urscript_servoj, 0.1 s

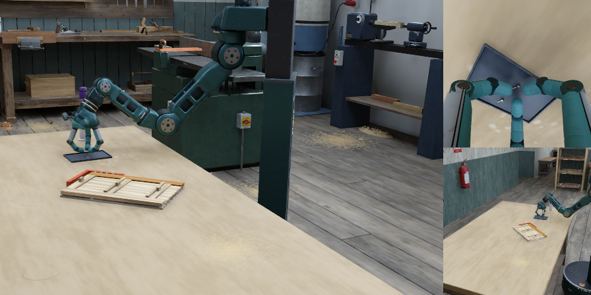R joints -25 37 92 12 -91 165, 545 239 15, 0 -1 -100, -72 -69 1, 19, tips 0 -17 136, 15 9 136, -16 9 137. Torso joints 488. Base. Camera -239 2198 593, 14 -96 -26, -99 -16 3
servoj([-0.4319, 0.6379, 1.6130, 0.2094, -1.5873, 2.8828])
rq_move(223)
set_thumb([0.000, -0.017, 0.136])
set_index([0.015, 0.009, 0.136])
set_middle([-0.016, 0.009, 0.137])
set_torso([0.488])
set_base([0.000, 0.000, 0.0000])

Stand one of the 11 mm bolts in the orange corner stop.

servoj([-0.4263, 0.6207, 1.5928, 0.2125, -1.5477, 2.8699])
set_thumb([0.000, -0.018, 0.136])
set_middle([-0.016, 0.010, 0.136])
